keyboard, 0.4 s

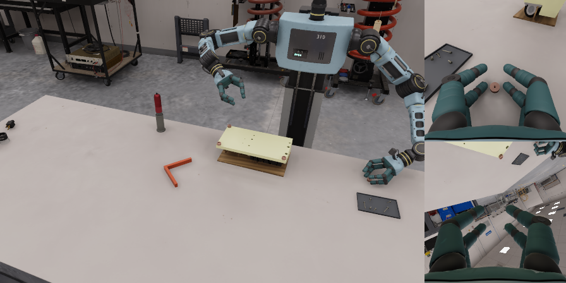R 100 610 1145, 51 42 -75, 83 -45 32, 35, tips 18 -26 131, 19 25 131, -19 25 131, -19 -25 131. L 661 901 989, -87 47 -15, -17 0 99, 25, tips 18 21 131, 19 -21 130, -19 -21 131, -19 22 131. Base. Camera 929, 0 59 81, 100 0 0

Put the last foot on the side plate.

R> x1 L> x12 thumb 0 2 1 index 0 -3 2 middle 0 -6 2 ring 0 7 2
